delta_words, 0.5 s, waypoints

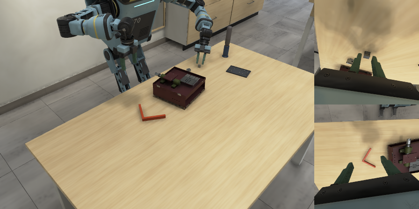R -148 721 1249, 0 100 0, 57 0 82, 80. L 305 977 1719, -19 82 -54, 95 0 -33, 30. Base. Camera 1768, 0 62 78, 100 0 0

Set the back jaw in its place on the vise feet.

R right 0 L left 1 down 6 near 3 B500500500
